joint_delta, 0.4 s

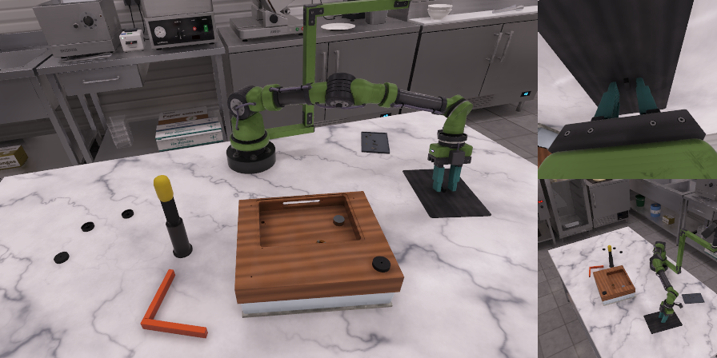R joints -43 72 49 48 143 -91 -58, 342 501 21, 25 -6 -97, 23 97 0, 32. Camera 941 -127 592, -80 16 -58, 23 97 -5

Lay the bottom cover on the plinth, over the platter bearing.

R500501500501499502500468
